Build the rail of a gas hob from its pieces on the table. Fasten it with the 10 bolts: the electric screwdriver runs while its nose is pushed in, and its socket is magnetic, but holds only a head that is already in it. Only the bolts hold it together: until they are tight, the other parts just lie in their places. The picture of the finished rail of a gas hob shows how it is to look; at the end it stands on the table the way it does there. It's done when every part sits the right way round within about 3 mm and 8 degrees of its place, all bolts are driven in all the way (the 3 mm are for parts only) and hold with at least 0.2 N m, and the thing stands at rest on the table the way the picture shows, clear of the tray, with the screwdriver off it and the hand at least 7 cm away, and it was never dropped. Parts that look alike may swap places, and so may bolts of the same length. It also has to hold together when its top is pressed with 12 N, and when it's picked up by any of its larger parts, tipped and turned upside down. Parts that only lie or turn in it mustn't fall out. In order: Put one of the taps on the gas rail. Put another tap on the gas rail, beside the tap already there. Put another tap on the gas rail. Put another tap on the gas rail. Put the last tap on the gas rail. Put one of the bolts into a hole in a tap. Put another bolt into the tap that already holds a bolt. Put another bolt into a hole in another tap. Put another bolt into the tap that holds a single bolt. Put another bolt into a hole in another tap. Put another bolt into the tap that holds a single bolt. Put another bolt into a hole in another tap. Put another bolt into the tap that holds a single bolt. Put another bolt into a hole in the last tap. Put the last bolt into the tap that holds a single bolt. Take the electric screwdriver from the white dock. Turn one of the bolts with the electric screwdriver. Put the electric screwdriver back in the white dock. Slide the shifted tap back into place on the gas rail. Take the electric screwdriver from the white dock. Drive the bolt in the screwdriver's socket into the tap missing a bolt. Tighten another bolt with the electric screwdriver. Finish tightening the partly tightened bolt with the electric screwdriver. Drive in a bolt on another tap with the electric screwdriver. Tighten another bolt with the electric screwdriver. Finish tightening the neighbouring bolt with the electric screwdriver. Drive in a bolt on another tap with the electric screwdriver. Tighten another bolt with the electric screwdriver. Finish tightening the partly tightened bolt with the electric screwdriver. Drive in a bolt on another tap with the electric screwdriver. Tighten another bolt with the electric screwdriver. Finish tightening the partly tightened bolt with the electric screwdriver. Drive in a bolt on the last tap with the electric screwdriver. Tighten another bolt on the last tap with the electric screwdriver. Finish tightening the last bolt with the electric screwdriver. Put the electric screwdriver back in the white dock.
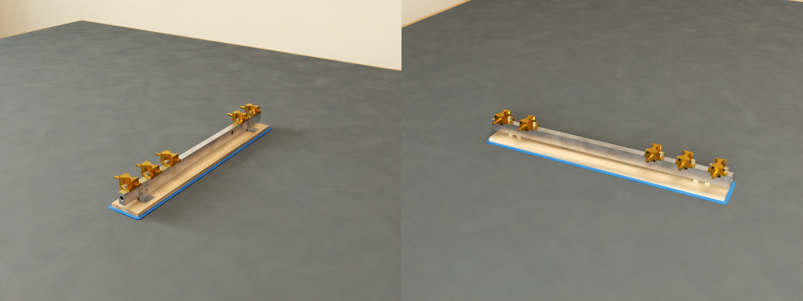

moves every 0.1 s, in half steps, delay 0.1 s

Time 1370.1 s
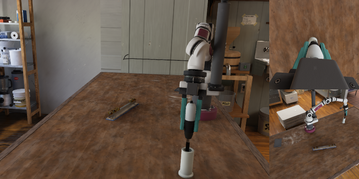C515 R546578427491596474405500531030

R501446501
R501456501
R503476500
hold
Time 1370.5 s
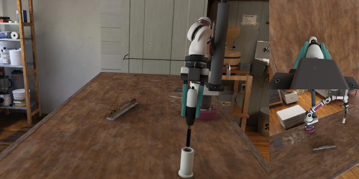C515 R546567428491596474405500531030

hold
hold
hold
hold
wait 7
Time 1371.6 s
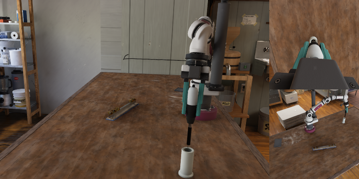C515 R546566427491596474405500531030

hold
hold
hold
hold
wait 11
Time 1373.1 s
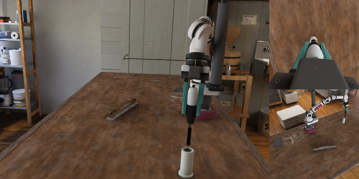C515 R546566427491596474405500531030

hold
hold
hold
hold
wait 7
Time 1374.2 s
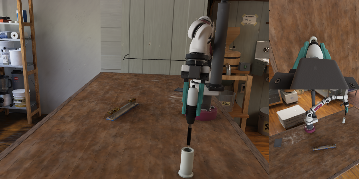C515 R546566427491596474405500531030

hold
hold
hold
hold
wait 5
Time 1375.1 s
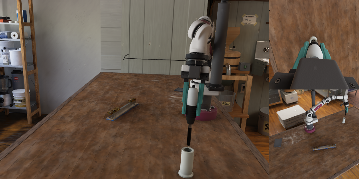C515 R546566427491596474405500531030

hold
hold
hold
hold
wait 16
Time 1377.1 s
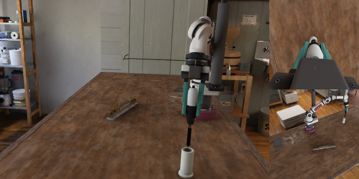C515 R546566427491596474405500531030

hold
hold
hold
hold
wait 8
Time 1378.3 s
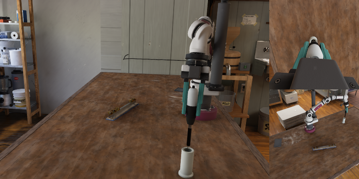C515 R546566427491596474405500531030

hold
hold
hold
hold
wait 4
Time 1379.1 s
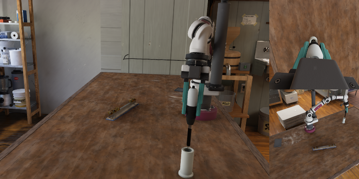C515 R546566427491596474405500531030

hold
hold
hold
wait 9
R499498501500500500504
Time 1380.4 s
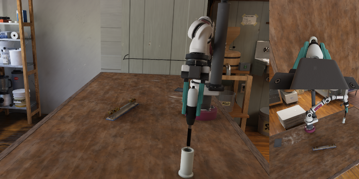C515 R546566427491596474405500531030

hold
R500498500
hold
hold
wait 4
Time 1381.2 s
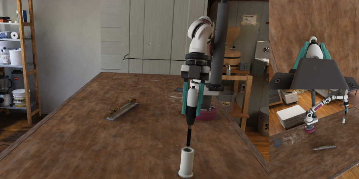C515 R546566427491596474405500531030

hold
hold
hold
hold
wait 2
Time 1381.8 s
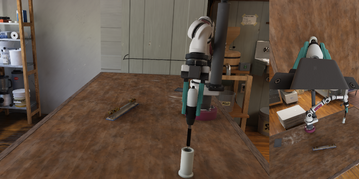C515 R546566427491596474405500531030

hold
hold
hold
hold
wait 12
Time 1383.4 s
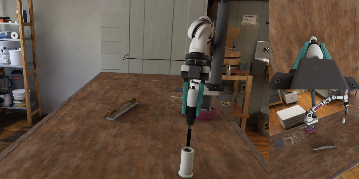C515 R546566427491596474405500531030

hold
hold
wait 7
R500498500500500500490
hold
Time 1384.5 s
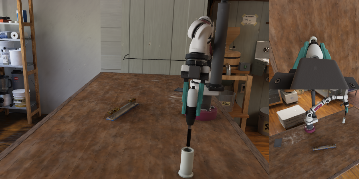C515 R546566427491596474405500531030

hold
hold
hold
hold
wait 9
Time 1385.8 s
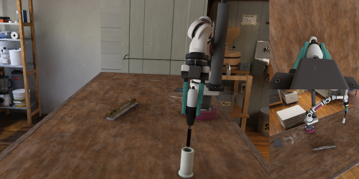C515 R546566427491596474405500531030

hold
hold
hold
hold
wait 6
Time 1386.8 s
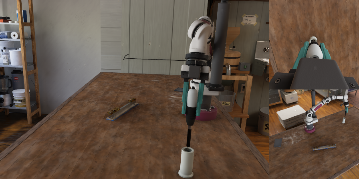C515 R546566427491596474405500531030

hold
hold
hold
hold
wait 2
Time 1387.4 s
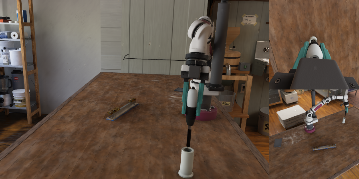C515 R546566427491596474405500531030

hold
hold
hold
hold
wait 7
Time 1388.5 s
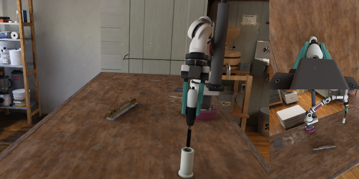C515 R546566427491596474405500531030

hold
hold
hold
hold
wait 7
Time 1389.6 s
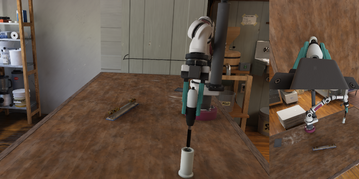C515 R546566427491596474405500531030

hold
hold
hold
hold
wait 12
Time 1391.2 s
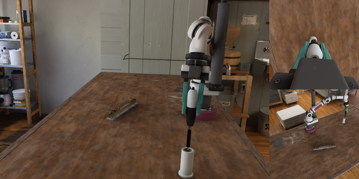C515 R546566427491596474405500531030

hold
hold
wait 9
R500500500500500500507
hold
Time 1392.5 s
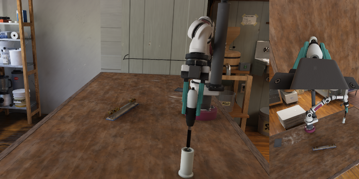C515 R546566427491596474405500531030

hold
hold
hold
hold
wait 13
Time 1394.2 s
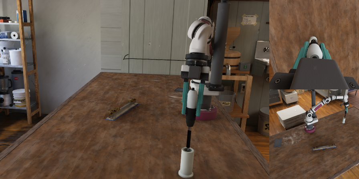C515 R546566427491596474405500531030

hold
hold
hold
hold
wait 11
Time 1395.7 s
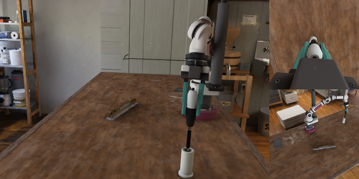C515 R546566427491596474405500531030

hold
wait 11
R500490500
R500478500
R499474510
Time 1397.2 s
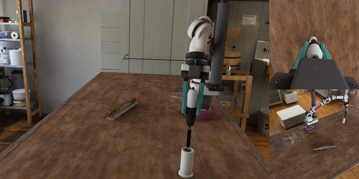C515 R546565427491596474405500531030

R495478528500502500500
R486482554501508499500
R480488584501516499500
R476494605501522499500
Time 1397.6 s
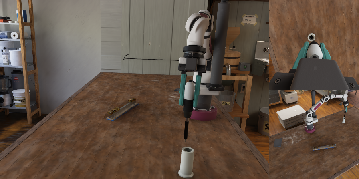C515 R544561438490596474407500537030

R476498613503526500500
R476502613504528499500
R474504612504528499500
R473504613504528499500
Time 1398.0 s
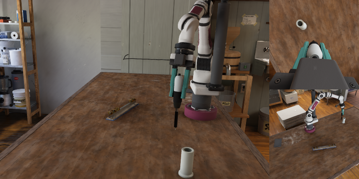C515 R539561459486596476414501552030

R472504612504528499500
R470504613504530499500
R470504616504530499500
R472504615503530497500
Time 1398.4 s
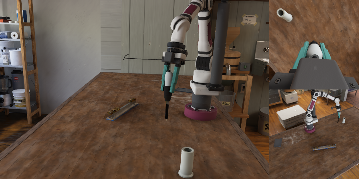C515 R533562482483596480427501568030

R472506615501530499500
R473506613503530500500
R474506615504530499500
R472508615504530499500
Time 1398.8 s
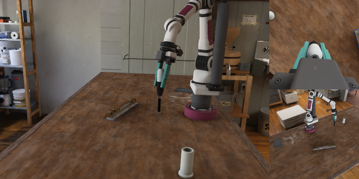C515 R528564506480597484442502582030

R472508615503530500500
R472508612503530500500
R470510611504530499500
R469512612504530499500
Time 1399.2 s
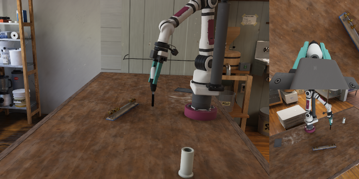C515 R522565529478597488461502592030

R470512613503530500500
R472512615503528500500
R470510616504528499500
R470510616504530499500
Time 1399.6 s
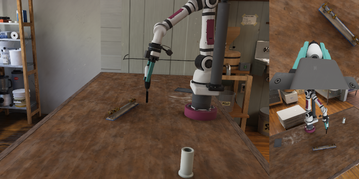C515 R517568553477597492480503598030

R470512619503530500500
R472512618503528500500
R473512616504528499500
R474512615504526499500
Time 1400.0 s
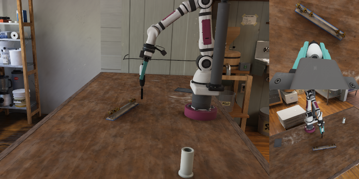C515 R511571577477597497500503600030

R473514613503526500500
R473516608503524500500
R476516599503522500500
R480516587503516500500
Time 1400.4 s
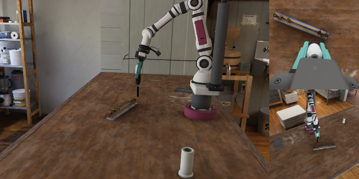C515 R506574599478597501517503598030

R484516571503512500500
R488516555
R491514538
R495510523
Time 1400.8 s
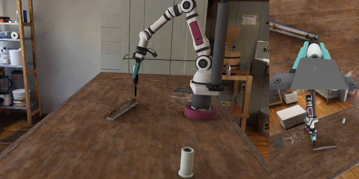C515 R503578613478597503524502597030

hold
hold
R500500500
hold
hold
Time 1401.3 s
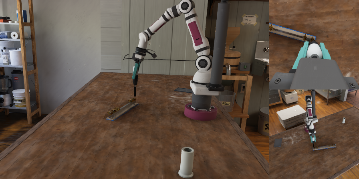C515 R503579615478597504524501597030

hold
hold
hold
hold
hold
